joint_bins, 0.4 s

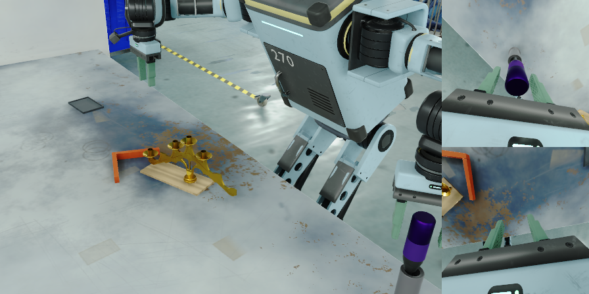R joints 104 58 -68 119 88 -102 59, 443 -275 930, 0 0 -100, 1 -100 0, 50. L joints 114 95 -80 92 90 -94 -143, 382 634 938, 3 1 -100, 64 -77 1, 62. Torso joints 383. Base. Camera 995 977 1442, -48 -73 -48, -84 54 1

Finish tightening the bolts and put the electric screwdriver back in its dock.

128 128 128 128 128 128 128 115 139 120 152 118 125 93 126 143 128 128 128 128
